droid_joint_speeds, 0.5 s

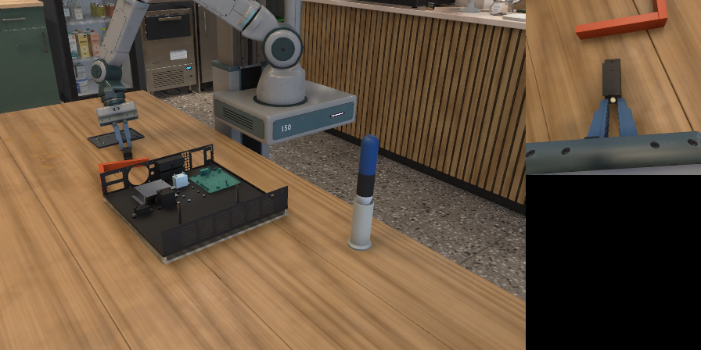R joints 124 50 -2 102 35 50 -137, -133 -424 777, 48 -4 -88, -27 -96 -10, 11. Torso joints 501. Base. Camera 1146 -868 1304, -72 54 -43, 59 80 0

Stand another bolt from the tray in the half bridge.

[0.00, -0.03, -0.01, 0.01, -0.01, 0.03, 0.01, 0.89, 0.000, 0.000, 0.000, 0.000]
